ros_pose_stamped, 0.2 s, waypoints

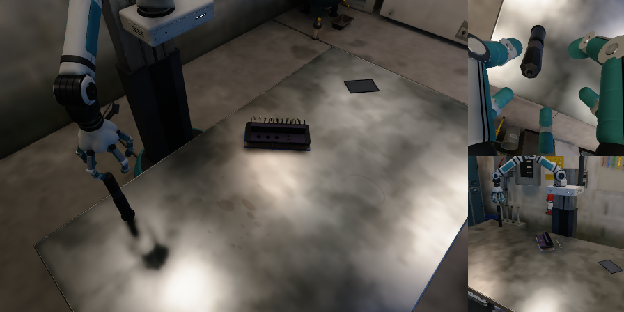R 477 -500 294, -1 0 -100, 91 -42 -1, 87, tips 0 -52 147, 48 -16 146, 30 41 146, -30 41 146, -48 -15 146. Base. Camera 1126 -647 973, -46 46 -76, 71 70 -1
pose: {position: {x: 0.4772, y: -0.4999, z: 0.2939}, orientation: {x: -0.844, y: -0.537, z: 0.002, w: 0.003}}
gripper: {position: 0.0865}
thumb: {thumb_x: 0.0000, thumb_y: -0.0524, thumb_z: 0.1465}
index: {index_x: 0.0480, index_y: -0.0156, index_z: 0.1462}
middle: {middle_x: 0.0299, middle_y: 0.0410, middle_z: 0.1463}
ring: {ring_x: -0.0298, ring_y: 0.0409, ring_z: 0.1462}
little: {little_x: -0.0480, little_y: -0.0155, little_z: 0.1461}
base: {forward: 0.0000, left: 0.0000, turn_left: 0.000}

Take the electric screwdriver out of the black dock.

pose: {position: {x: 0.4782, y: -0.5109, z: 0.2946}, orientation: {x: -0.844, y: -0.537, z: 0.002, w: 0.002}}
gripper: {position: 0.0269}
thumb: {thumb_x: 0.0000, thumb_y: -0.0264, thumb_z: 0.1396}
index: {index_x: 0.0141, index_y: -0.0046, index_z: 0.1342}
middle: {middle_x: 0.0089, middle_y: 0.0121, middle_z: 0.1344}
ring: {ring_x: -0.0088, ring_y: 0.0119, ring_z: 0.1342}
little: {little_x: -0.0140, little_y: -0.0045, little_z: 0.1341}
base: {forward: 0.0000, left: 0.0001, turn_left: 0.000}
